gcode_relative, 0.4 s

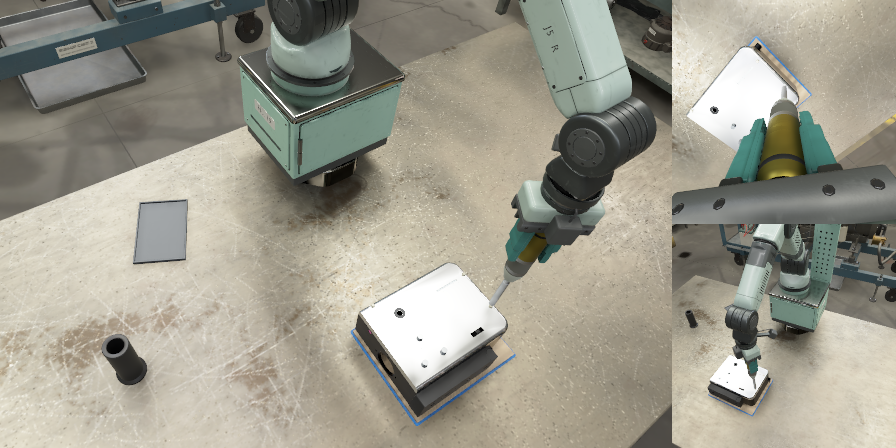R 514 8 251, 0 0 -100, 59 81 0, 34. Camera 662 -489 829, -46 40 -80, 57 82 8

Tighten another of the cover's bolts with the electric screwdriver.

G91 G1 X-33.6 Y-2.4 Z5.8 A0.0 B0.0 C0.0 S23.3
